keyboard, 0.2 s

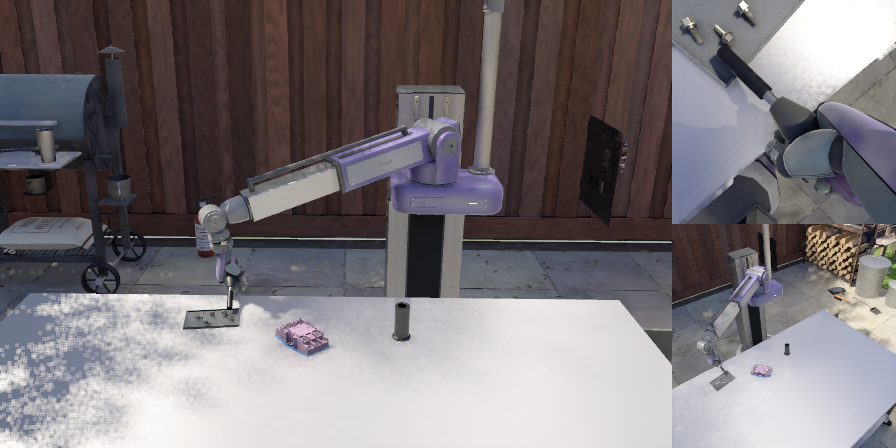R -257 848 1768, 77 61 18, -62 78 -2, 0, tips 36 65 102, 19 32 77, 5 29 74, -8 25 71, -21 28 71. Base. Camera 877, 0 35 94, 100 0 0

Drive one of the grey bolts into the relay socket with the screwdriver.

> a10 index -1 0 0
